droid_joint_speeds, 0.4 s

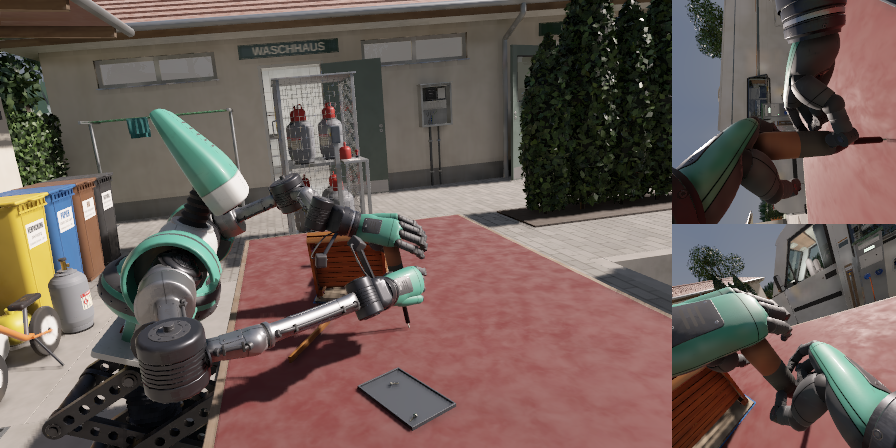R joints 75 83 -53 111 143 -26 8, 597 -199 115, 5 91 -40, 99 2 15, 17, tips 17 26 106, 17 69 108, 6 45 62, -10 42 56, -22 42 51. L joints 133 -7 -93 81 43 -78 31, 630 -180 169, 68 40 -62, -62 77 -19, 52, tips 15 -12 124, 21 -80 126, 4 -78 125, -13 -78 122, -27 -82 109. Torso joints 64. Base. Camera 359 -1144 481, 12 97 -22, 99 -14 -9

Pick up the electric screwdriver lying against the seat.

[0.00, 0.00, 0.00, 0.00, 0.00, 0.00, 0.00, 0.98, 0.000, 0.000, 0.000, 0.000, 0.000, 0.000, 0.000, 0.000, 0.000, 0.000, 0.000, 0.000, 0.000, 0.000, 0.000, -0.02, -0.01, 0.06, -0.04, 0.06, -0.02, 0.01, 0.45, 0.000, 0.000, 0.000, 0.000, 0.000, 0.000, 0.000, 0.000, 0.000, 0.000, 0.000, 0.000, 0.000, 0.000, 0.000, 0.000, 0.000, 0.000, 0.000]
